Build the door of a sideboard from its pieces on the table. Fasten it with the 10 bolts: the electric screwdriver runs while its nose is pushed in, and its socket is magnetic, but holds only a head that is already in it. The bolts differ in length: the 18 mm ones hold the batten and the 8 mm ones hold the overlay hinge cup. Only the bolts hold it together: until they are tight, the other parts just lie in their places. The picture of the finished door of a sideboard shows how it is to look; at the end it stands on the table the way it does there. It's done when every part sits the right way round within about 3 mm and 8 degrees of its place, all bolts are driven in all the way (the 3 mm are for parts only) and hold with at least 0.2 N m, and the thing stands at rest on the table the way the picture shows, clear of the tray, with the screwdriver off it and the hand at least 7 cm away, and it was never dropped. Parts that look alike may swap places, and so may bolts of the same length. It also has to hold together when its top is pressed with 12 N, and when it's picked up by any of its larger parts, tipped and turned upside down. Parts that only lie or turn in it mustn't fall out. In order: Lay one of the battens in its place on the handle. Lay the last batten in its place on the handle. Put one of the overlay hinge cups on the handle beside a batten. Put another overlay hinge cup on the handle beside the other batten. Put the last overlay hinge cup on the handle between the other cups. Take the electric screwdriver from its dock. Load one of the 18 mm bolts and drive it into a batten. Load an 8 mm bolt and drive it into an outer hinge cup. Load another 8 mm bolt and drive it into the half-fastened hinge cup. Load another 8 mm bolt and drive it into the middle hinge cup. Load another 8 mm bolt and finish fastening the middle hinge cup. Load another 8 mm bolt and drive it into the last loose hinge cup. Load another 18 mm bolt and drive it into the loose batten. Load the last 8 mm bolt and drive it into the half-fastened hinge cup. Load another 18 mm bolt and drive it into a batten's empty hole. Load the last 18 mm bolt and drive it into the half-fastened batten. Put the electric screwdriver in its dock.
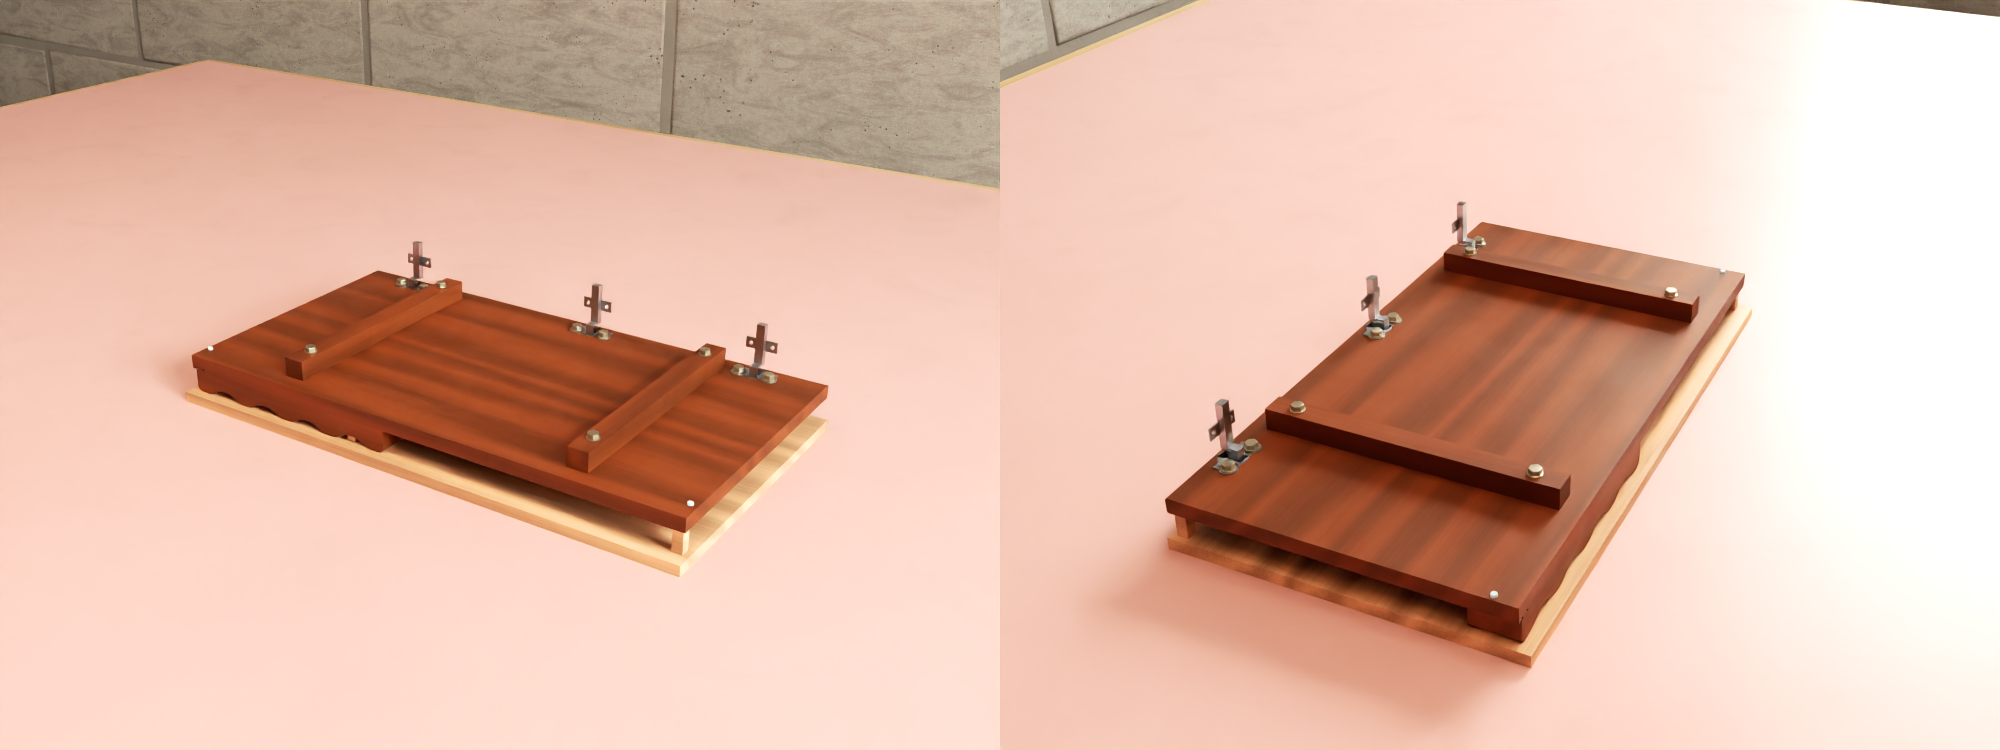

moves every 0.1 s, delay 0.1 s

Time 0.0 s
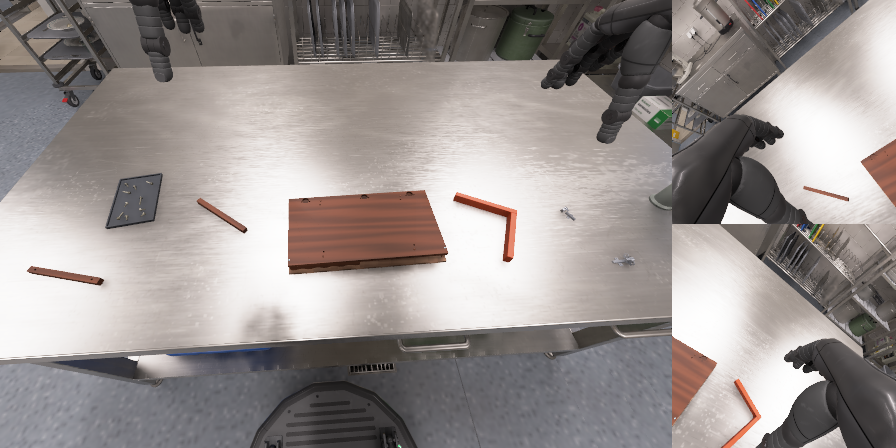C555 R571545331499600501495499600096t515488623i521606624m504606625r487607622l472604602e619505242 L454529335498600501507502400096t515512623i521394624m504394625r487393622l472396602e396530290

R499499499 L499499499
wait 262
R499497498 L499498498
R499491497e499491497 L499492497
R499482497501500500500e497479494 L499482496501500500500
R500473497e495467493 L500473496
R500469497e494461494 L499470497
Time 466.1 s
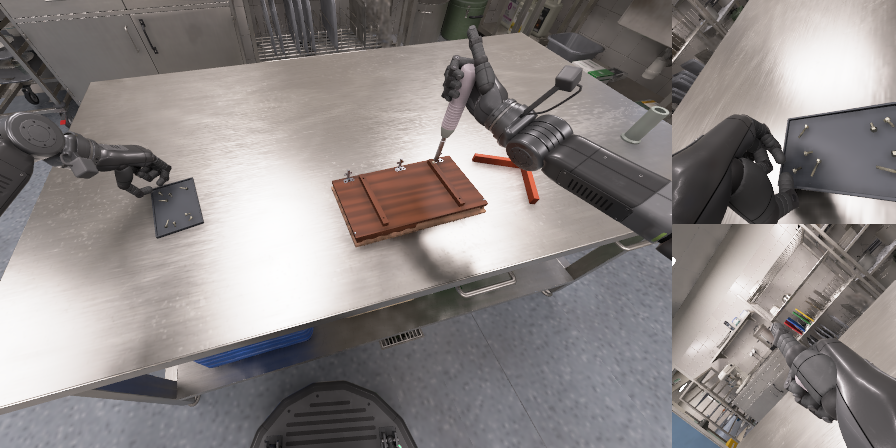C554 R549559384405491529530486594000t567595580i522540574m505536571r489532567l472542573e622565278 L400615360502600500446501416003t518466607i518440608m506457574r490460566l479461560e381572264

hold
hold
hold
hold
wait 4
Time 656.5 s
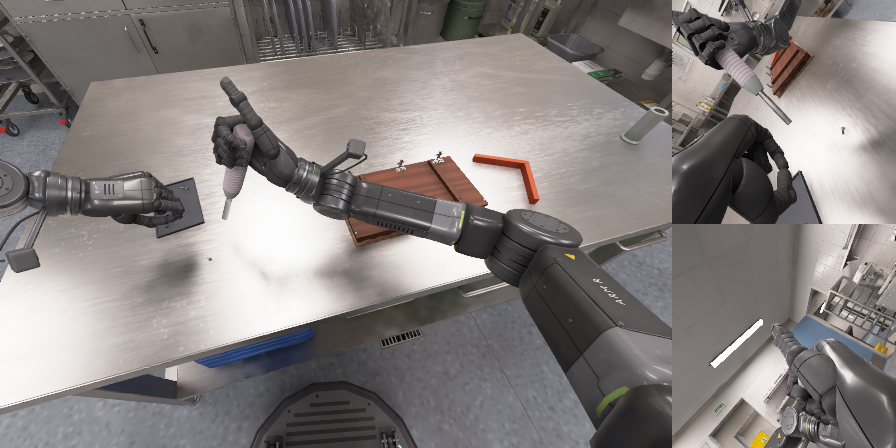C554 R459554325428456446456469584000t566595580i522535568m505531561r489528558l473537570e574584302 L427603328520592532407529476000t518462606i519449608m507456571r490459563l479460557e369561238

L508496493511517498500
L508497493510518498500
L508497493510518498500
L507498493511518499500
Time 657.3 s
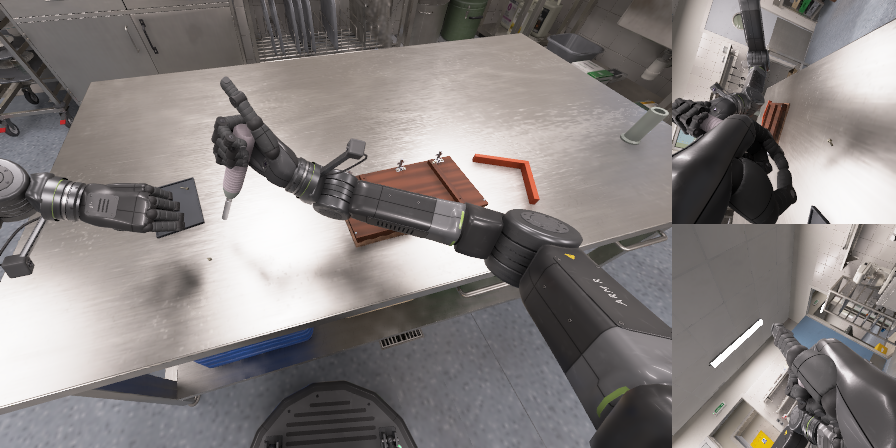C554 R459554325428456446456469584000t566595580i522535568m505531561r489528558l473537570e574584302 L432602322542580543410531530000t518462606i519449608m507456571r490459563l479460557e370565240

L507503493510517498500
L508503493511518499500
L507504494511518499500
L507505494510518499500
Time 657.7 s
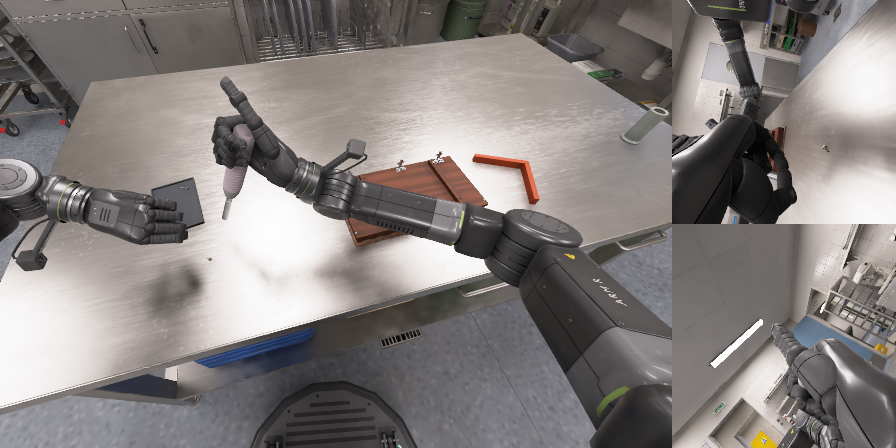C554 R459554325428456446456469584000t566595580i522535568m505531561r489528558l473537570e574584302 L435603319556571542423526557000t518462606i519449608m507456571r490459563l479460557e372570244

L506506494510517499500
L507506494510517499500
L506507494510517498500
L506508494510517498500e506506512
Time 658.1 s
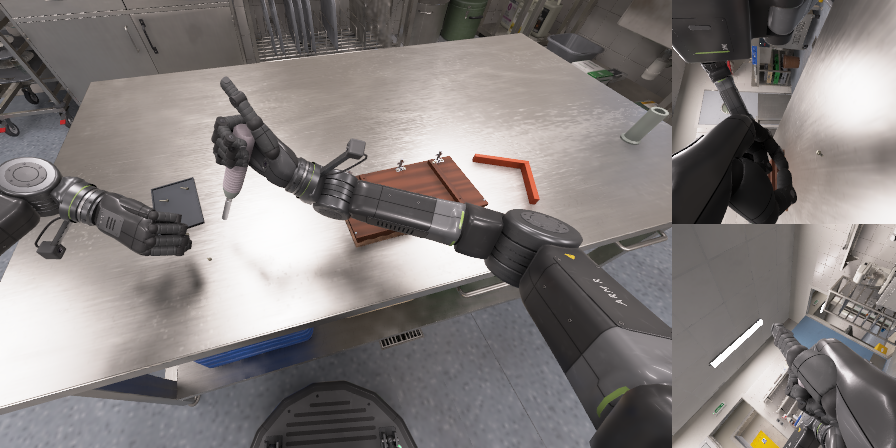C554 R459554325428456446456469584000t566595580i522535568m505531561r489528558l473537570e574584302 L437606317565565538437519575000t518462606i519449608m507456571r490459563l479460557e374572247

L506509494509515499500
L506508495508514500500
L505506496507512500500
L505505496506510499500
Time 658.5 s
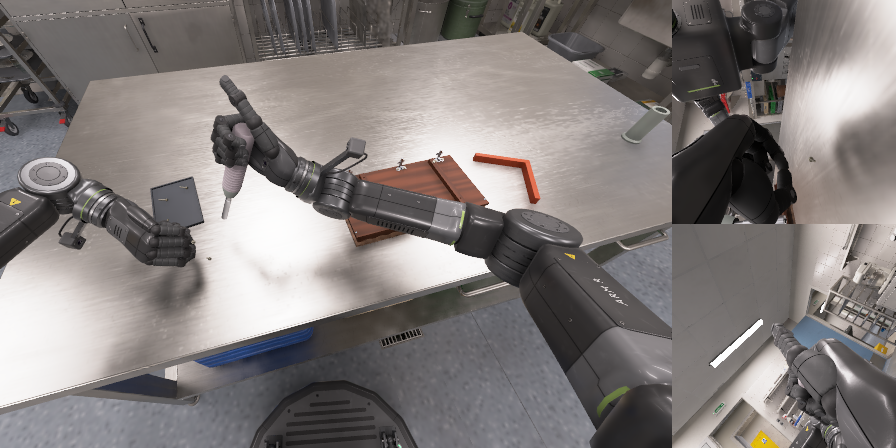C555 R459554324428456446456469584000t566595580i522535568m505531561r489528558l473537570e574583302 L439609314574560531455510588000t518462606i519449608m507456571r490459563l479460557e376574251

L504504497505508499500
L504504497504506500500
L502502498503504500500
L502501498502503500500
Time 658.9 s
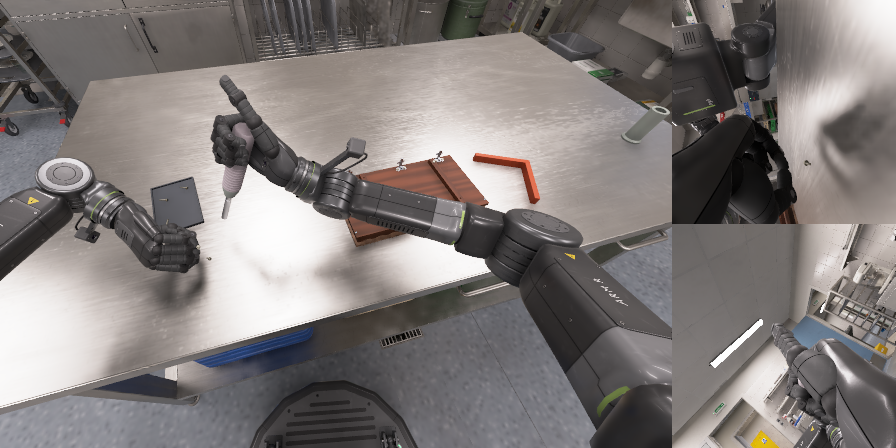C555 R459554324428456446456469584000t566595580i522535568m505531561r489528558l473537570e574583302 L440611313578557526465504594000t518462606i519449608m507456571r490459563l479460557e378576253

hold
hold
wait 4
Lt500499499i501503498m500500499r500500499l500500499
Lt500498499m500500498r499499498l500500498
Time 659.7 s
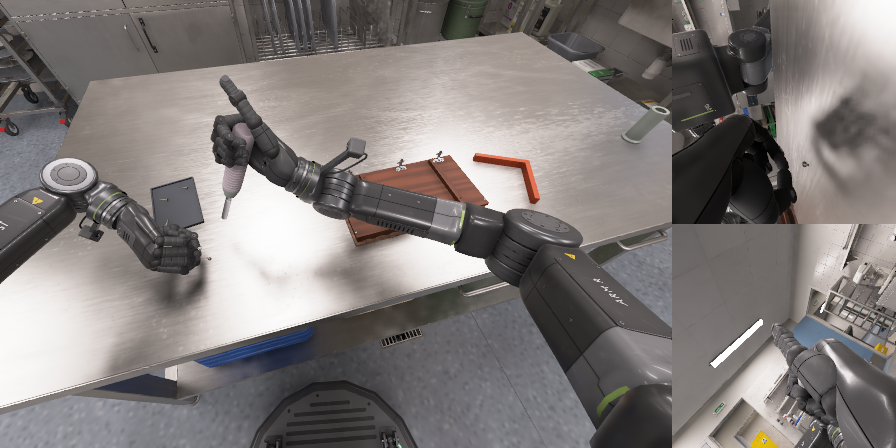C555 R459554324428456446456469584000t566595580i522535568m505531561r489528558l473537570e574583302 L441612313579556525468502595000t518462606i519449608m507456571r490459563l479460557e378576254

hold
Lm500500498r500499498
Ll500499499
hold
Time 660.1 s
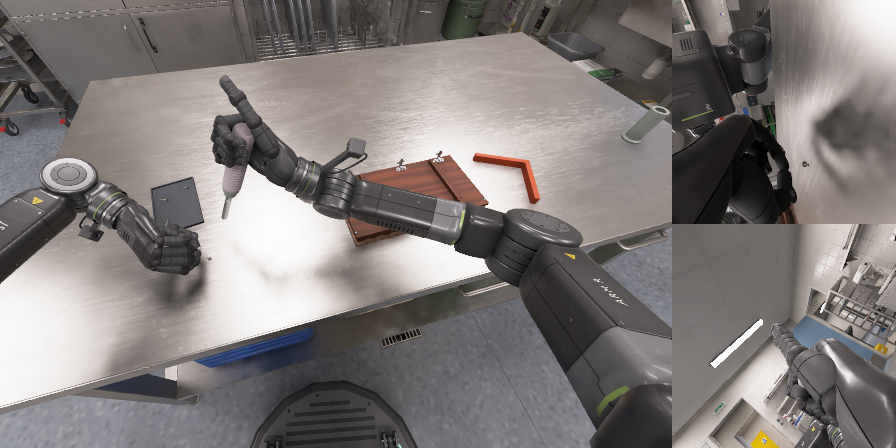C555 R459554324428456446456469584000t566595580i522535568m505531561r489528558l473537570e574583302 L441612313579556525468502595000t518462606i520449607m507456567r490458560l478459555e378576254

hold
hold
Lm500500499
hold
Lt500498500
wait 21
R499497495
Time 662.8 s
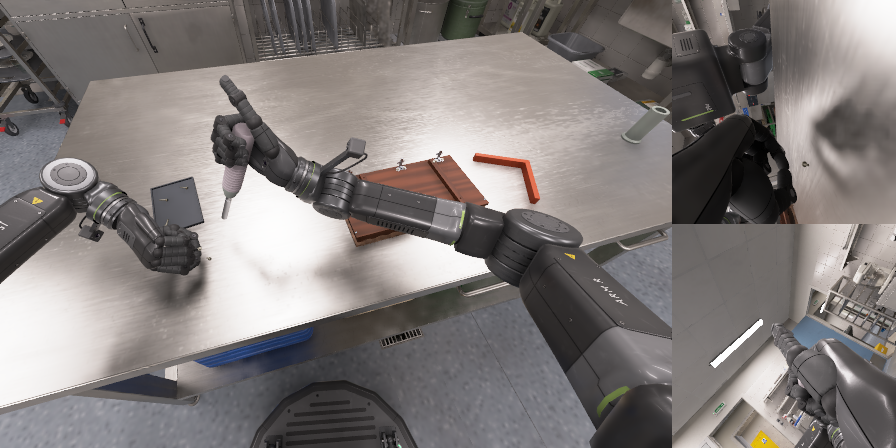C555 R459554324428456446456469584000t566595580i522535568m505531561r489528558l473537570e574583302 L441612313579556525468502595000t518462606i520449608m507456567r490458560l478459555e378576254

R497496489501499500500
R495495480502498500500
R493494474503498500500
R492495471504498499500
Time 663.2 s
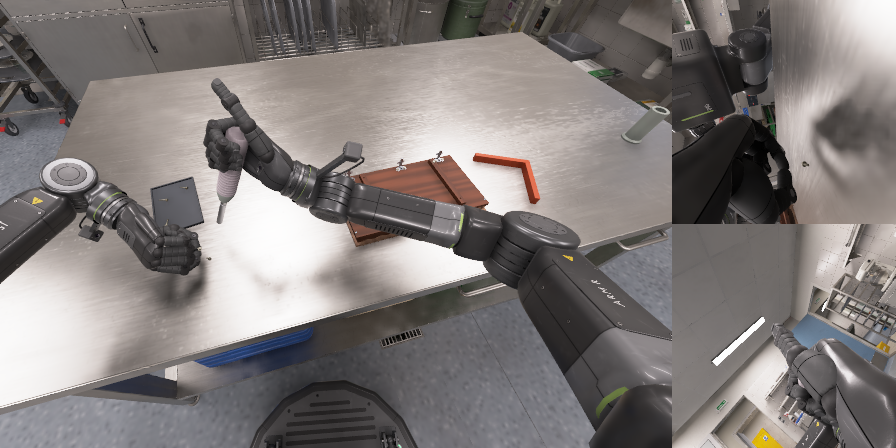C555 R457553320429457444454468583000t566595580i522535568m505531561r489528558l473537570e574584301 L441612313579556525468503595000t518462606i520449608m507456567r490458560l478459555e378576254

R491498471504498499500
R491501476
R492502480502499500500
R494502486502499500500
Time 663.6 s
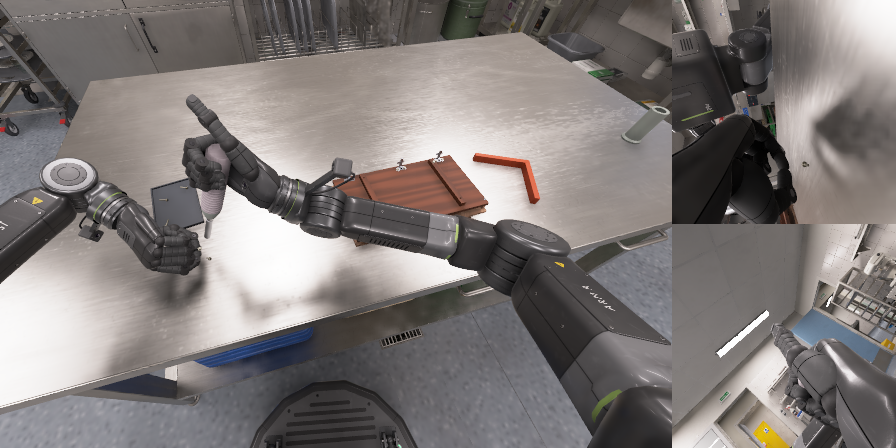C554 R453553310430459442453466581000t566595580i522535568m505530561r489528558l473537570e572588300 L441612313579556525468502595000t518462606i520449608m507456567r490458560l478459555e378576254

R496501490
R498500494
hold
hold
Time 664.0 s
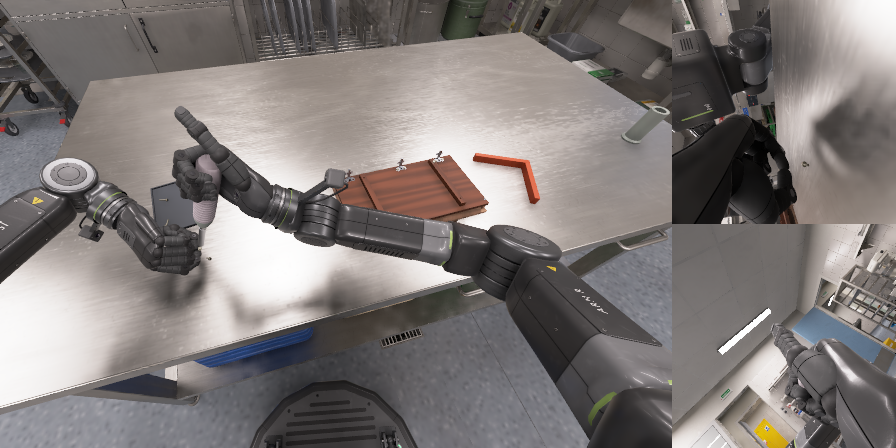C555 R452554306430460441452465580000t566595580i522535568m505530561r489528558l473537570e571590299 L441612313579556525468503595000t518462606i520449608m507456567r490458560l478459555e378577254

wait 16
Lt501498499
hold
hold
hold
R501499497
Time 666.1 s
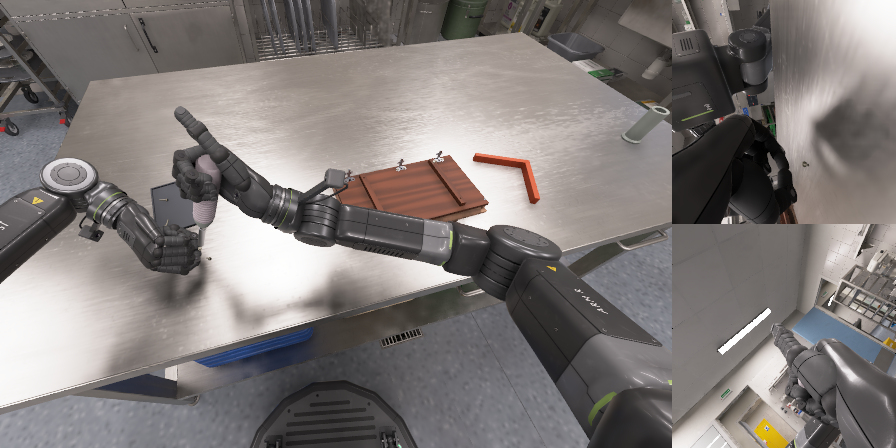C555 R452554306430460441452465580000t566595580i522535568m505530561r489528558l473537570e571590299 L441612313579556525468502595000t518462606i520449608m507456567r490458560l478459555e378576254

R500501495
R499503495
R499503497
R499503499
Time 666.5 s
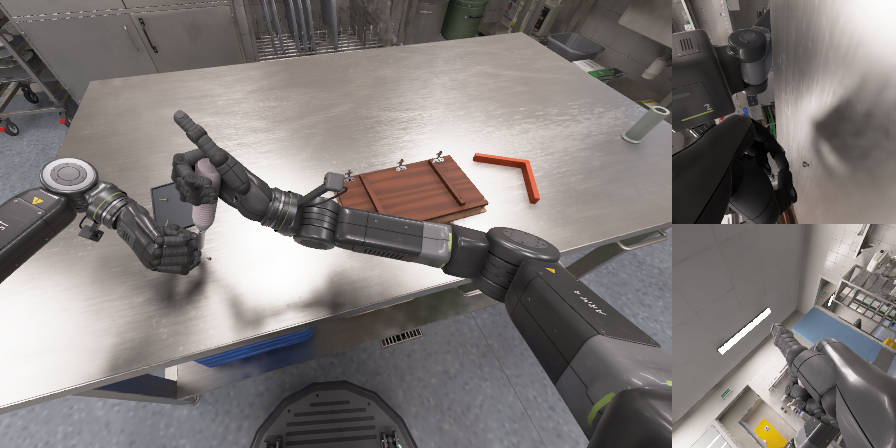C555 R451555305430460441452465580000t566595580i522535568m505530561r489528558l473537570e570591298 L441612313579556525468502595000t518462606i520449608m507456567r490458560l478459555e378577254

hold
R500500499
R500499498
R500499499
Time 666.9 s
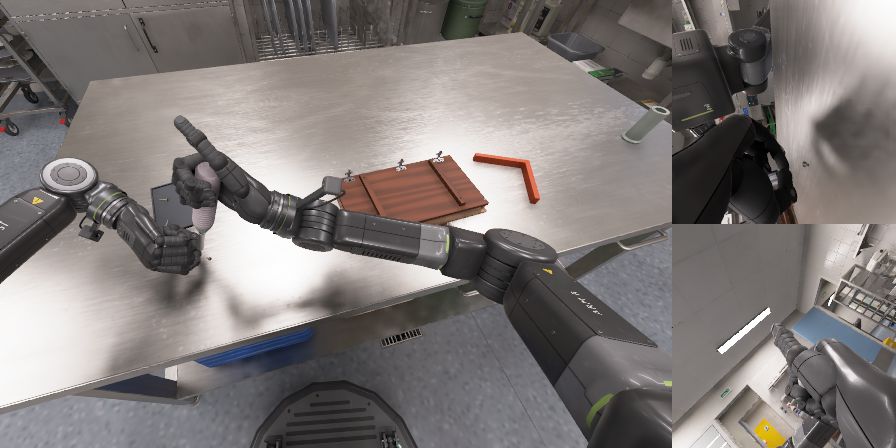C555 R451557305430460441452465580000t566595580i522535568m505530561r489528558l473537570e570591298 L441612313579556525468503595000t518462606i520449608m507456567r490458560l478459555e378577254

hold
R500498500
hold
hold
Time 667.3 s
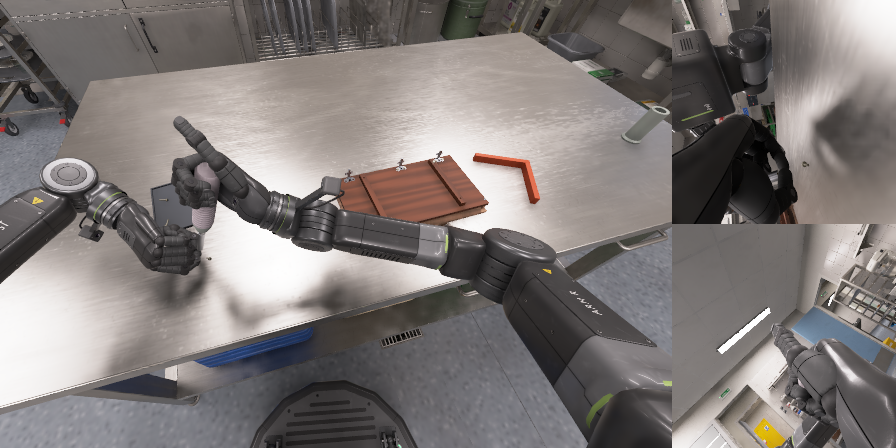C555 R451557306430460441452465580000t566595580i522535568m505530561r489528558l473537570e569591298 L441612313579556525468502595000t518462606i520449608m507456567r490458560l478459555e378577254

R500498500
R499498501500499499500
R498497502
R497497503499499498500
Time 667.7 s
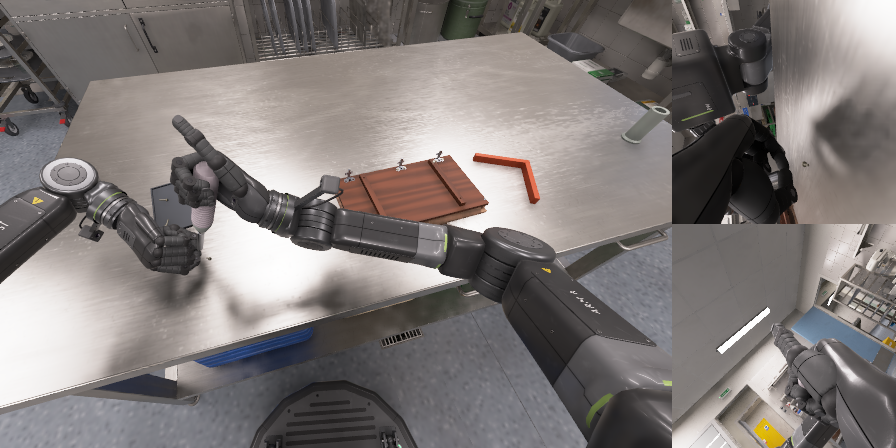C554 R450557306430460440451466580000t566595580i522535568m505530561r489528558l473537570e569590299 L441612313579556525468502595000t519462606i520449607m507456567r490458560l478459555e378576254

R496497504498499498500
R496497505497499497500 L501498499
R496497505497499497500 Lt499498499
R497497504498499497500
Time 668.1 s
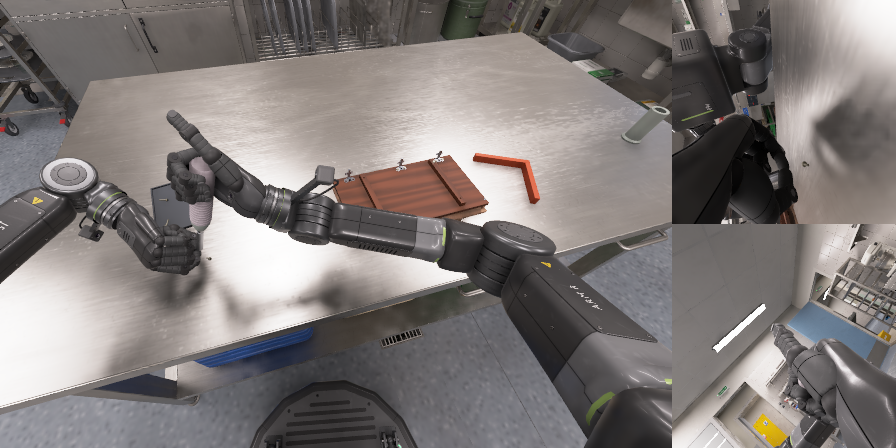C555 R448556308430461441449471581000t566595580i522535568m505530561r489528557l473537570e568588301 L441612313579556525468503595000t519462606i520449607m507456567r490458560l478459555e378576254

R498497503498499498500
hold
hold
R501497499
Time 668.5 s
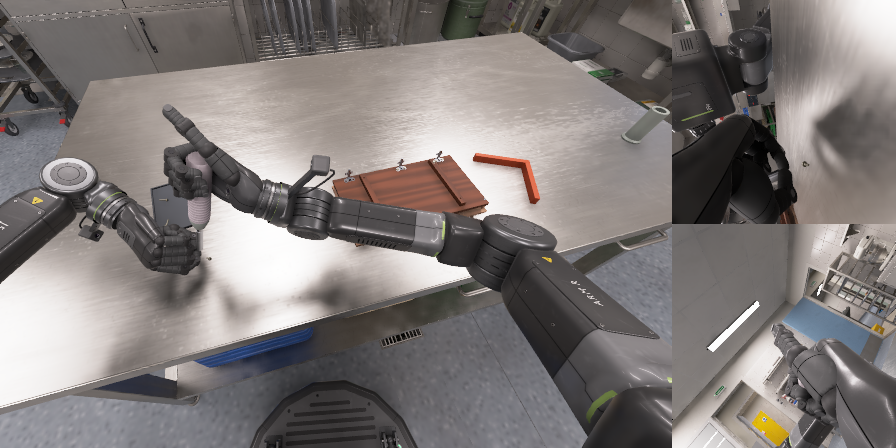C555 R447556310429461441447474581000t566595580i522535568m505530561r489528557l473537570e568586301 L441612313579556525468503595000t518462606i520449608m507456567r490458560l478459555e378576254

R502495499
R503493499
R504491499
R505490501
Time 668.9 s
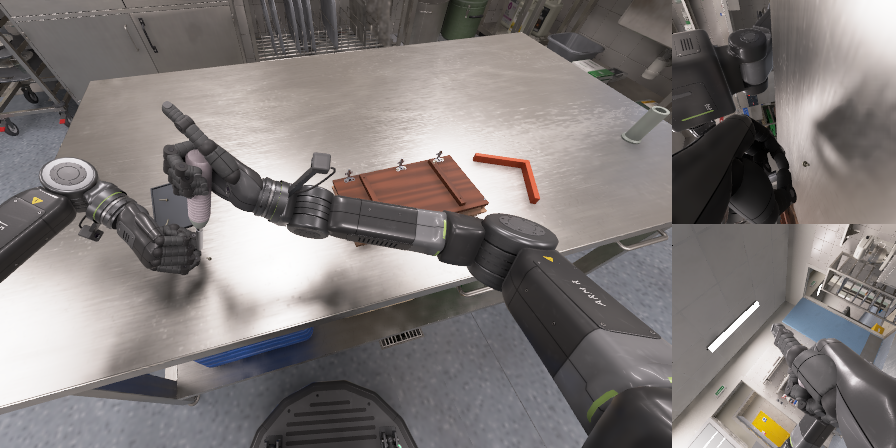C555 R447555310429460441447474581000t566595580i522535568m505530561r489528557l473537570e568586301 L441612313579556525468502595000t518461606i520450607m507456567r490458560l478459555e378576254

R507489504 L501500499t500498500i500501500
R509491509
R511493514 L501499499
R514497517502500501500 Lt500498499
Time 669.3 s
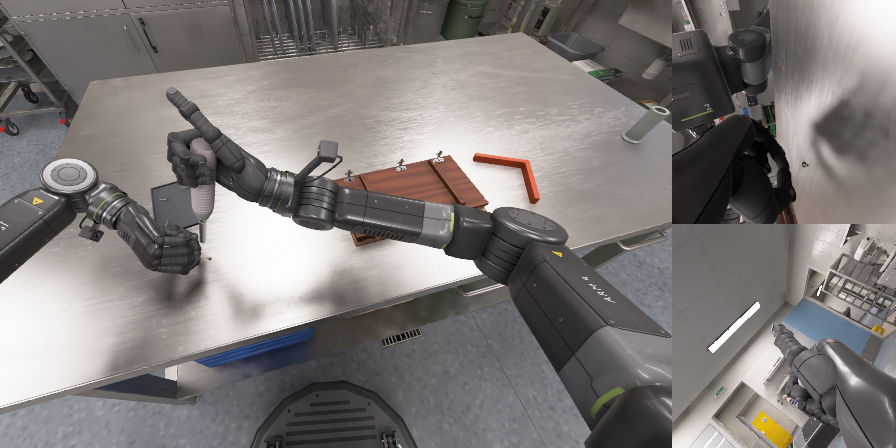C555 R450552313429461441447474581000t566595580i522535568m505530561r489528557l473537570e571582303 L441612313579556525468502595000t518460606i520450607m507456567r490458560l478459555e378577254

R518501517504501503500 Li500502499
R518505516505502504500
R517505513505502504500
R513503509504501503500
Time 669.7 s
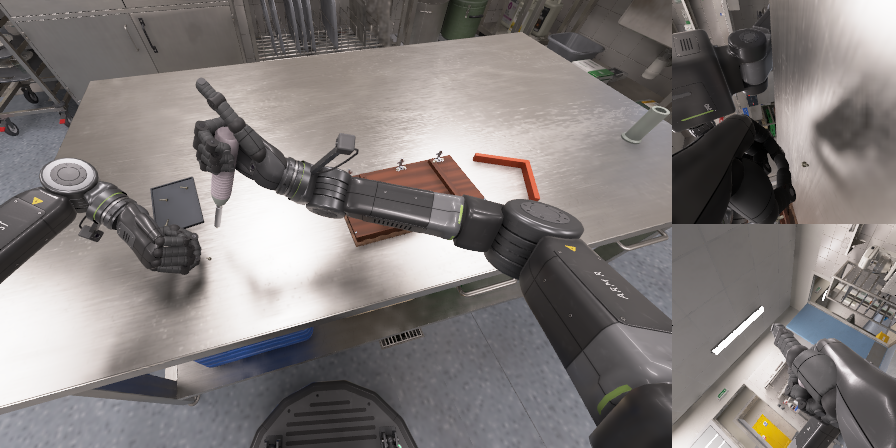C555 R457553320430460441450468580000t566595580i522535568m505530561r489528557l473537570e574580303 L441612313579556525468503595000t517460606i520450607m507456567r490458560l478459555e378576254

R509502506503501502500
R505500502
hold
hold
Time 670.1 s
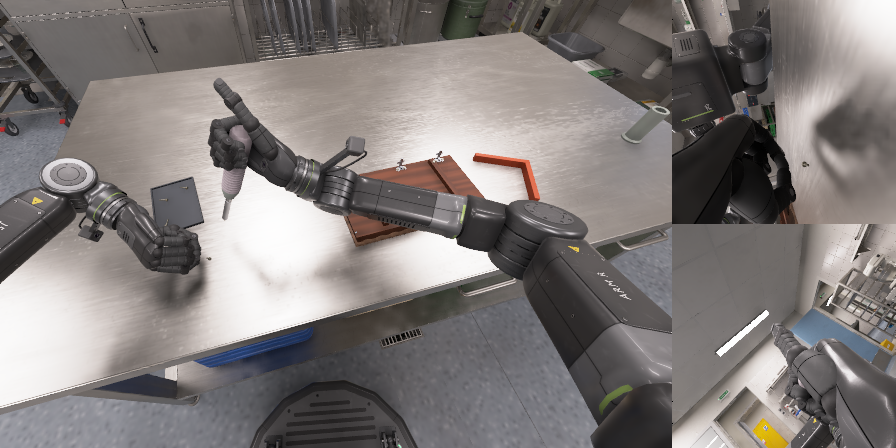C555 R459554322430460440451465580000t566595580i522535568m505530561r489528557l473537570e574580303 L441612313579556525468502595000t517460606i520450607m507456567r490458560l478459555e378576254

hold
hold
Re497509495
hold
hold
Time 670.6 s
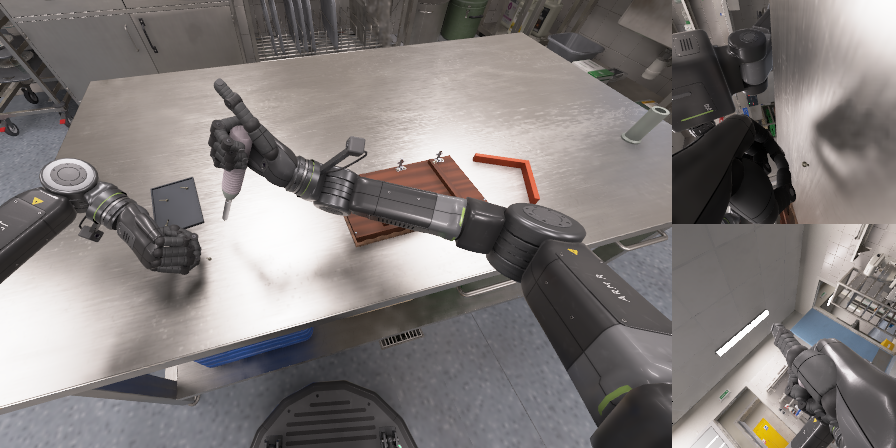C554 R459554322430460440451465580000t566595580i522535568m505530561r489528557l473537570e574581303 L441612313579556525468502595000t517460606i520450607m507456567r490458560l478459555e378576254

hold
hold
hold
R501498499
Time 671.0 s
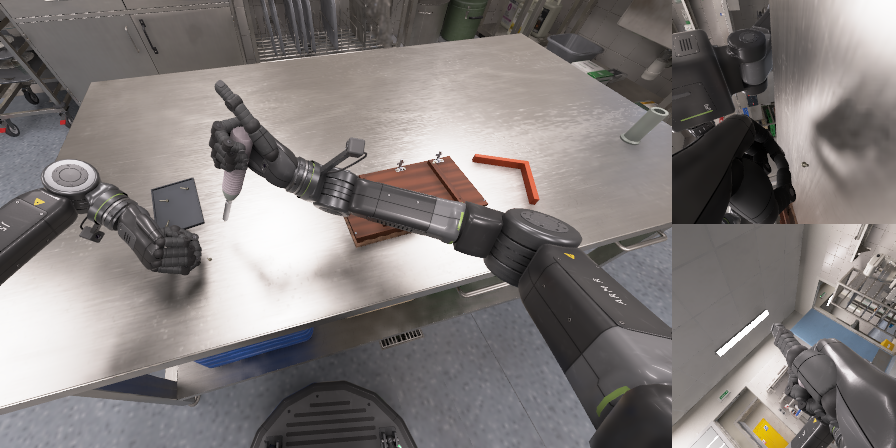C554 R459555322430460440451465580000t566595580i522535568m505530561r489528557l473537570e574583302 L441612313579556525468503595000t517460606i520450607m507456567r490458560l478459555e378577254

hold
hold
hold
hold
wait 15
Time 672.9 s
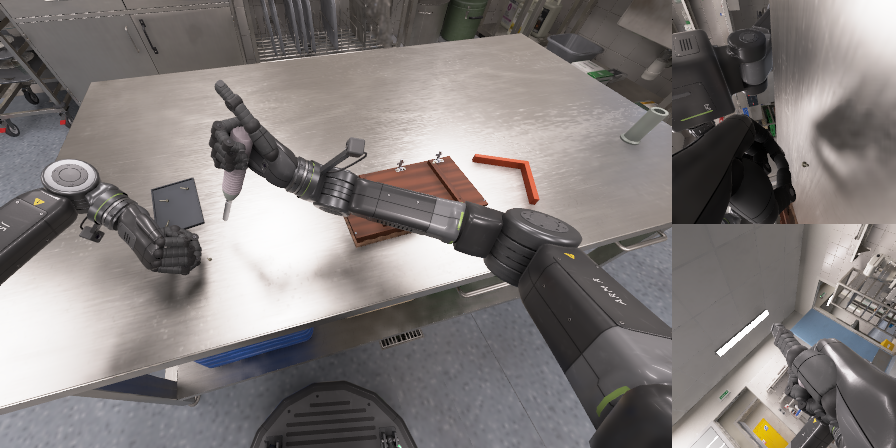C554 R459555322430460440451465580000t566595580i522535568m505530561r489528557l473537570e574583302 L441612313579556525468502595000t517460606i520450607m507456567r490458560l478459555e378577254

hold
hold
hold
hold
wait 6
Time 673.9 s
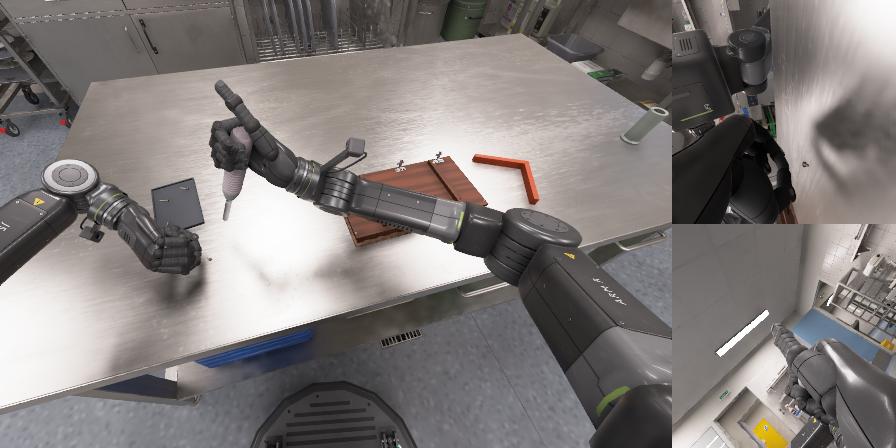C554 R459555322430460440451465580000t566595580i522535568m505530561r489528557l473537570e574583302 L441612313579556525468502595000t517460606i520450607m507456567r490458560l478459555e378577254

hold
hold
hold
hold
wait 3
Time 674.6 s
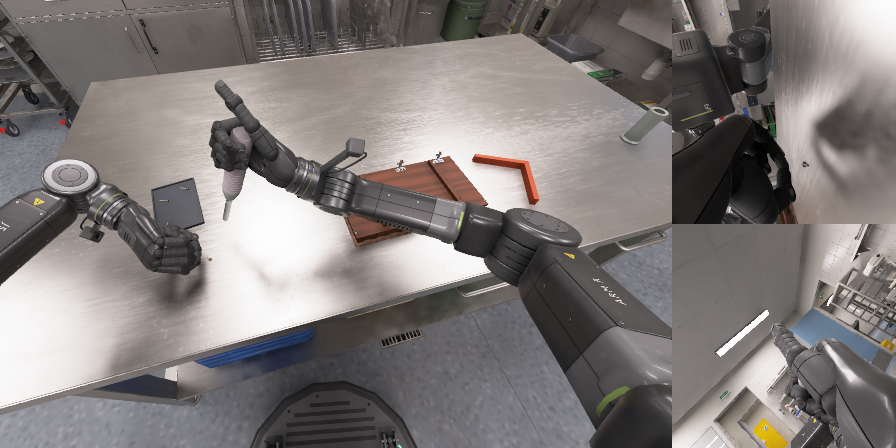C554 R459555322430460440451465580000t566595580i522535568m505530561r489528557l473537570e574583302 L441612313579556525468502595000t517460606i520450607m507456567r490458560l478459555e378577254

hold
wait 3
R501494499 L500498500501501501500t500499499i500499499m499500501
R501487499 L500497500503503502500t500504500i499494500m499501503r500501503l500500502
R505478502500502500500 L499496500505505503500t500508501i498488501m500500505r500502504
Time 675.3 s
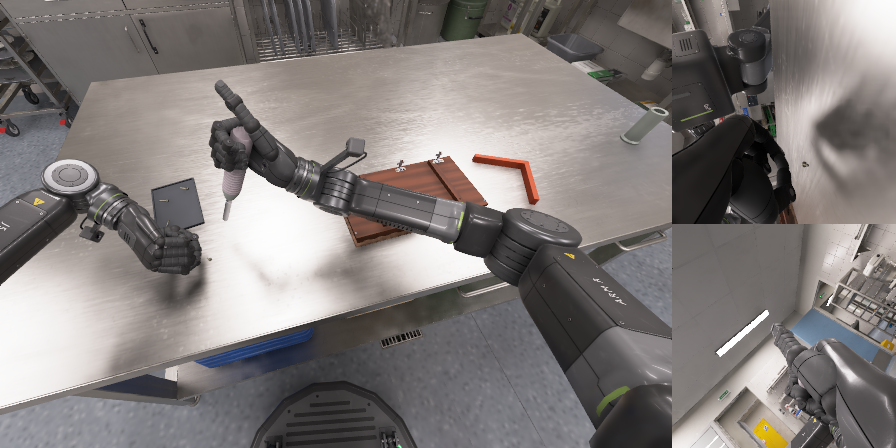C554 R459555322430460440451465580000t566595580i522535568m505530561r489528557l473537570e574583302 L440612313579556525468502595000t517460606i520450607m507456567r490458560l478459555e378577254

R510473507500504498500 L498494500508506503500t500509502i498488501m500500505l501502504
R519469514499507496500 L497493500510508505500t500506501m500500504r500501503
R526467521499511493500 L496491501512511506500m500500502l501501503
R533470527498514492500 L496491502513513507500t500501499m500500502
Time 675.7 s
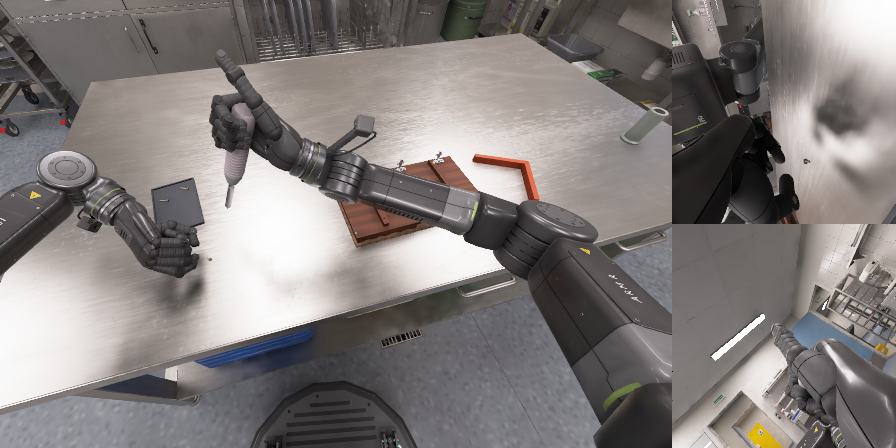C554 R462545325426462444454467583000t566595580i522535568m505530561r489528557l473537570e578579303 L439611314578557524476492597006t517468607i518438608m506457573r490460564l479461558e378575255

R537474530497516490500 L496491503514513507500r500499501
R539481532496516490500 L495492502514513507500
R539485532497517490500 L494492502513514507500
R538492531497517490500 L493493502513514507500
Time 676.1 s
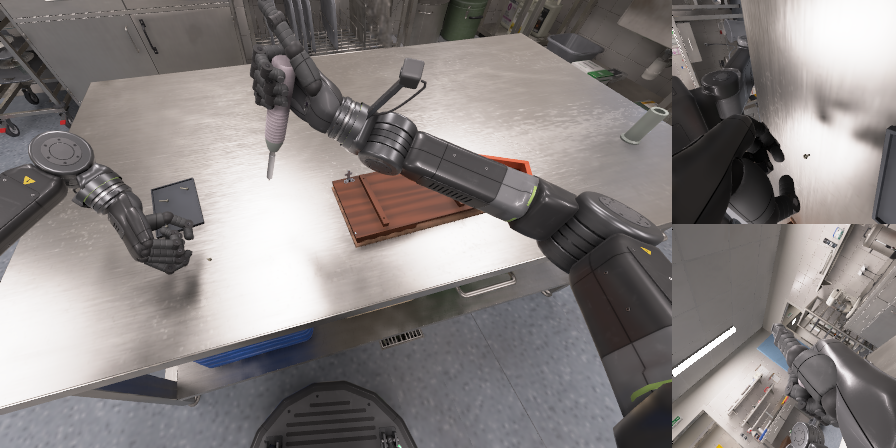C554 R474536338413470462469476592000t566595580i522535568m505531561r489528557l473537570e591573300 L437609315577560521495473596008t517469606i518437608m506457575r490460566l479461560e378573257

R537498530497517490500 L494493503513514507500
R535505530497516490500 L493494503512515507500
R534510530497516491500 L493494504512515508500
R530515526497514492500 L493495503511515508500e500490506
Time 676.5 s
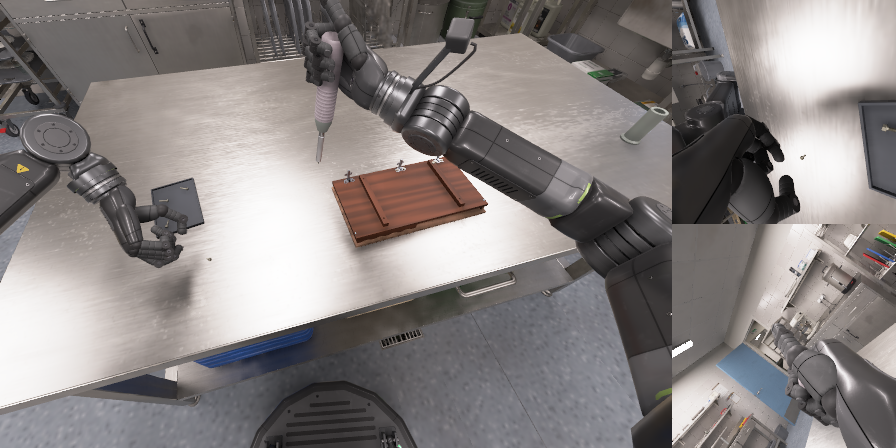C554 R490537353402482487490484598000t566595580i522535568m505531561r489528557l473537570e602572295 L432607316574565516519456588008t517469606i518437608m506457575r490460566l479461560e378570260

R526521522497512493500 L493494503512515508500e498486505
R518524514498508495500 L493494503511515508500
R511526507499505497500 L493495504511516508500e499486504
R504523501500502498500 L493496504510516508500
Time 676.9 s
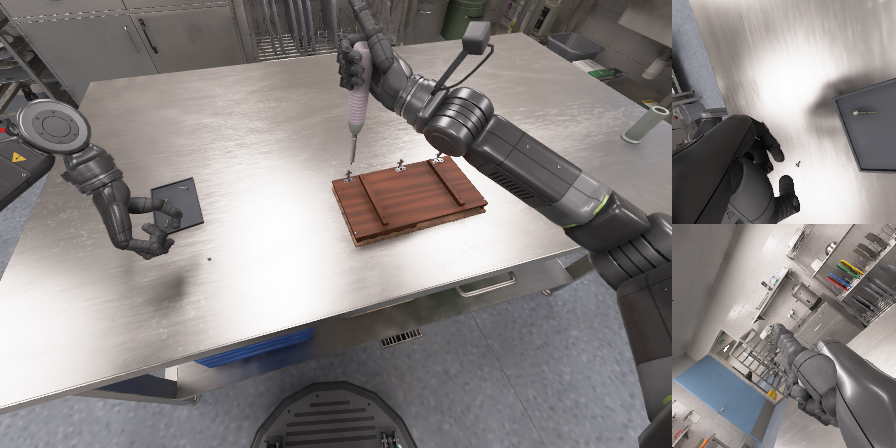C554 R498544361401489501502488599000t566595580i522535568m505531561r489528557l473537570e605575292 L429605318571570512539447576008t517469606i518437608m506457575r490460566l479461560e378566261

R501520499 L492496504510516508500
R500515498 L492496503509516508500e500490503
R500510499 L492496504509516509500e499486503
R500503498 L492497505509516509500
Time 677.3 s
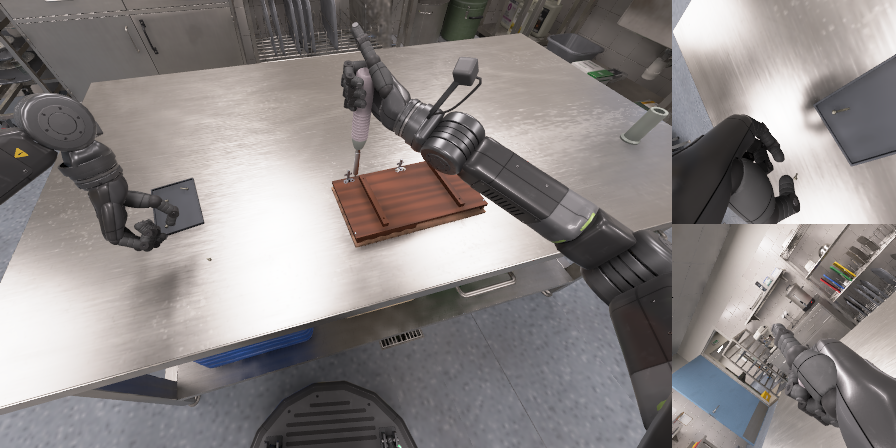C554 R499553362400491503504488599000t566595580i522535568m505531561r489528557l473537570e605580289 L425605320565576507560444557008t517469606i518437608m506457575r490460566l479461560e377562262

L492498505509517510500
L492497505508516510500
L493497505507516510500
R500498499500500499500 L493498505507516510500
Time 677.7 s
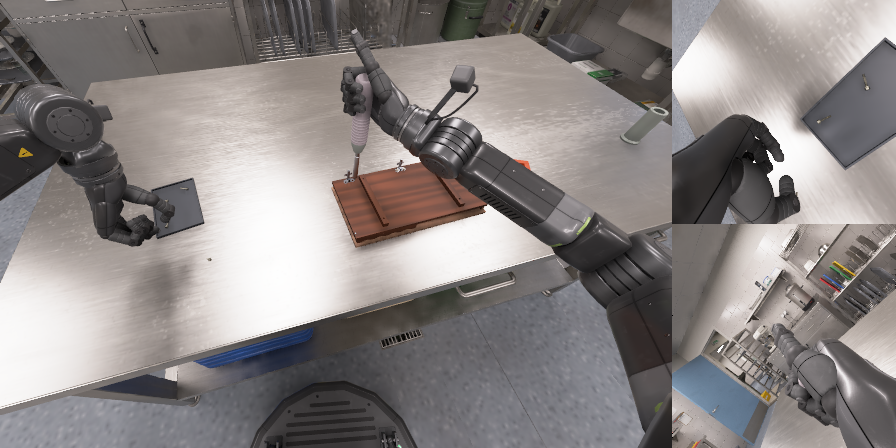C554 R499555362400491503504488599000t566595580i522535568m505531561r489528557l473537570e604581289 L421604323556583502577447536008t517469606i518436608m506457575r490460566l479461560e377559263

L493498505507516510500
L493499505507516511500
L493499505507516512500
L494500505506516512500
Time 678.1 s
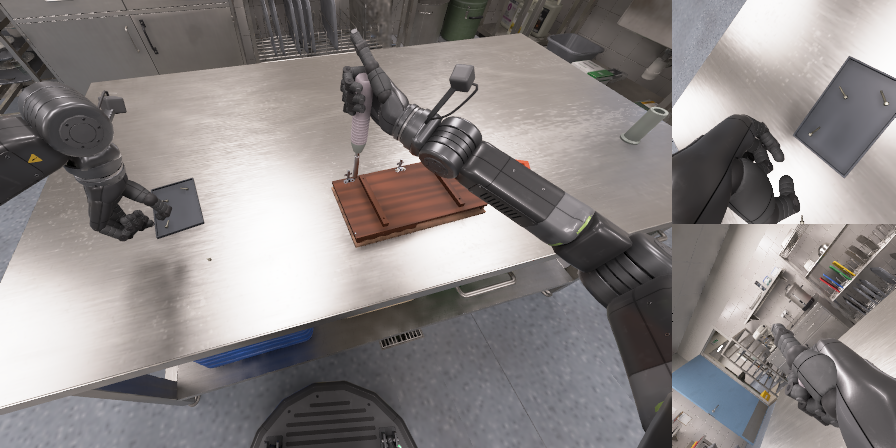C554 R499555362400491503504488599000t566595580i522535568m505531561r489528557l473537570e604581289 L418604325544590499589456513008t517469606i518436608m506457575r490460566l479461560e377558263

L493500505506516512500
L493500506506515512500
L493500506505515513500
L493501505505515513500
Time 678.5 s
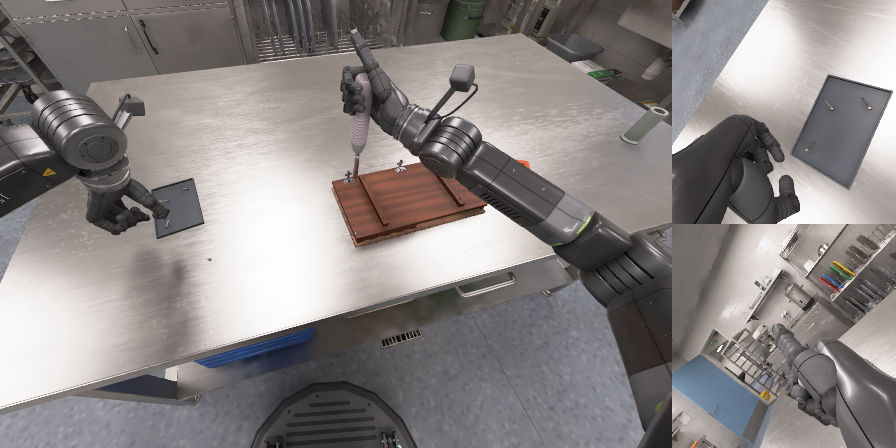C554 R499555362400491503504488599000t566595580i522535568m505531561r489528557l473537570e604581289 L414604328529596498595471490008t517469606i518436608m506457575r490460566l479461560e377557263

L494503505504514513500
L494503504504512513500
L495503504504511512500
L496507504503510510500
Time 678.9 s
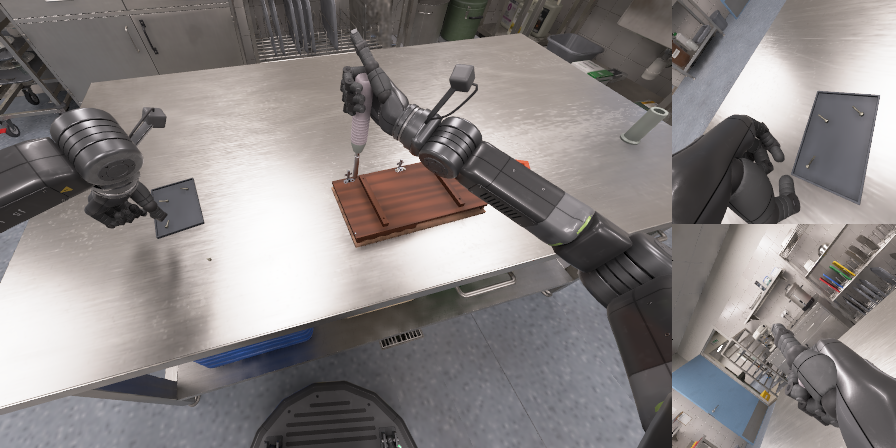C554 R499555362400491503504488599000t566595580i522535568m505531561r489528557l473537570e604581289 L411606331509600500595491469008t517469606i518436608m506457575r490460566l479461560e377557264

L496513503502508508500
L498518501502505505500
L499519500
L500515499501501501500
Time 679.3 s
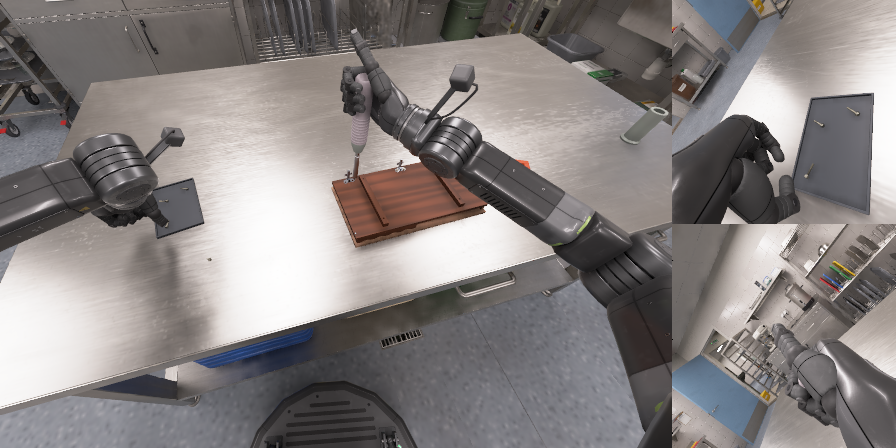C554 R499555362400491503504488599000t566595580i522535568m505531561r489528557l473537570e604581289 L409611333500600502591501459008t517469606i518436608m506457575r490460566l479461560e378559263

L500510499e501500502
L501504499
hold
hold
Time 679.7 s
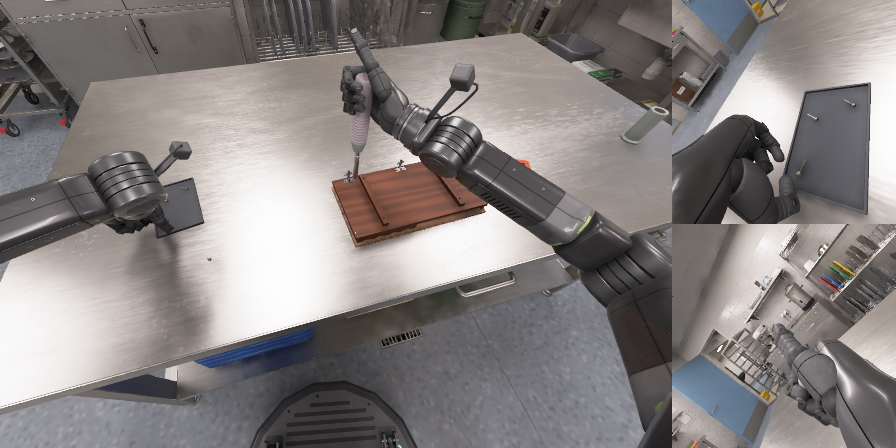C554 R499555362400491503504488599000t566595580i522535568m505531561r489528557l473537570e604581289 L409615333499600503591502459008t517469606i518436608m506457575r490460566l479461560e378559263

hold
L500499499
hold
hold
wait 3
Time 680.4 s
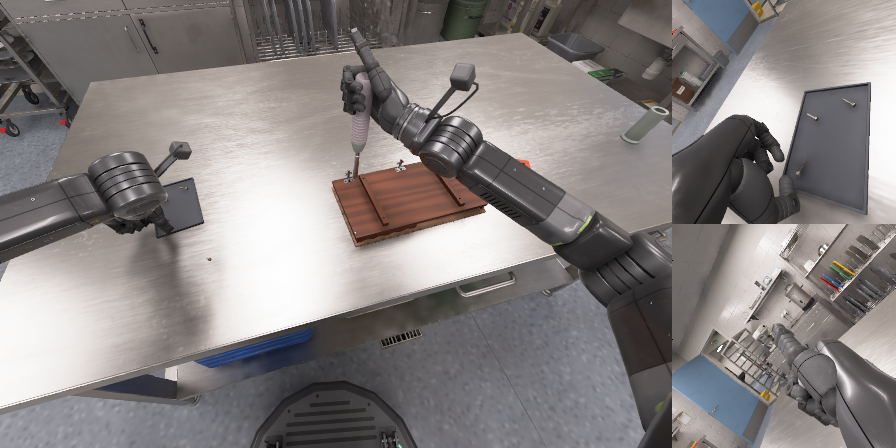C554 R499554362400491503504488599000t566595580i522535568m505531561r489528557l473537570e604581289 L409615333499600503591502459008t517469606i518436608m506457575r490460566l479461560e378559263

hold
hold
hold
hold
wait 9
